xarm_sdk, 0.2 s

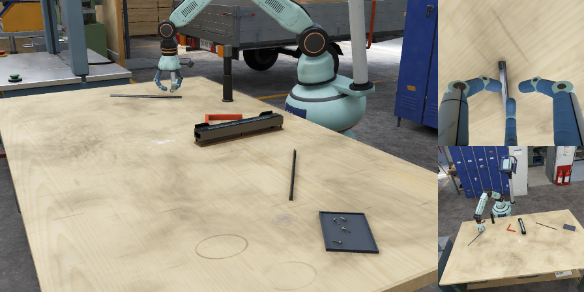R 474 -265 34, 1 0 -100, 92 40 1, 30, tips 0 -25 133, 19 11 133, -19 11 133. Base. Camera 1154 1549 489, -42 -84 -34, -89 45 -1
arm.set_servo_cartesian([474.2, -265.3, 34.0, 179.7, 0.4, 113.3])
arm.set_gripper_position(180)
arm.move_thumb(0.0, -25.0, 132.8)
arm.move_index(19.1, 11.4, 132.5)
arm.move_middle(-19.0, 10.7, 132.8)
base.move(0.0, 0.0, 0.0)

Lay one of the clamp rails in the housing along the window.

arm.set_servo_cartesian([490.1, -275.1, 36.8, 179.7, 0.3, 128.2])
arm.set_gripper_position(65)
arm.move_thumb(0.0, -20.0, 128.7)
arm.move_index(7.8, 4.7, 125.4)
arm.move_middle(-8.2, 4.8, 125.8)
base.move(0.0, 0.1, 0.0)
